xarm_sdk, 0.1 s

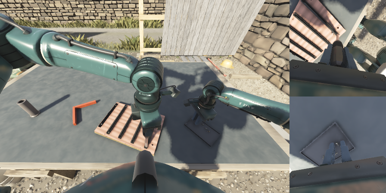R 442 -268 32, 0 0 -100, 98 22 0, 16. L 311 -8 178, 0 -1 -100, -98 -20 0, 30. Base. Head 0 43. Camera 112 0 510, 73 0 -68, 0 -100 0
right.set_servo_cartesian([442.1, -267.5, 31.7, -179.8, -0.2, 102.7])
right.set_gripper_position(126)
left.set_servo_cartesian([310.8, -8.0, 178.1, -179.8, -0.4, -78.4])
left.set_gripper_position(230)
base.move(0.0, 0.0, 0.0)
head.move(0.1, 42.9)

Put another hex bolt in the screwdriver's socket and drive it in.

right.set_servo_cartesian([444.4, -278.3, 40.2, -179.8, -0.2, 113.1])
left.set_servo_cartesian([310.8, -8.0, 176.5, -180.0, -0.3, -78.3])
left.set_gripper_position(0)
head.move(0.0, 42.9)
